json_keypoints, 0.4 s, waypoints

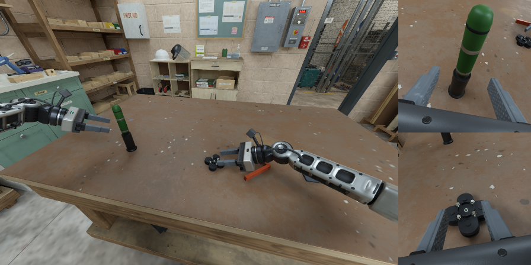R 516 -57 49, 24 87 -43, 96 -27 0, 50. L 563 421 154, 46 -73 -50, -84 -54 0, 72. Base. Camera 128 7 440, 82 6 -57, 8 -100 0
{"right": {"points": [486.3, -161.9, 100.2, 482.1, -48.0, 49.0, 549.2, -66.8, 49.1]}, "left": {"points": [507.0, 508.8, 214.3, 523.9, 396.7, 153.9, 601.5, 445.9, 154.1]}, "base": [0.0, 0.0, 0.000]}

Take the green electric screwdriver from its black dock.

{"right": {"points": [487.2, -160.8, 99.1, 483.0, -46.9, 47.9, 550.0, -65.7, 48.0]}, "left": {"points": [509.2, 505.9, 213.4, 524.1, 392.5, 152.9, 605.7, 444.4, 153.1]}}
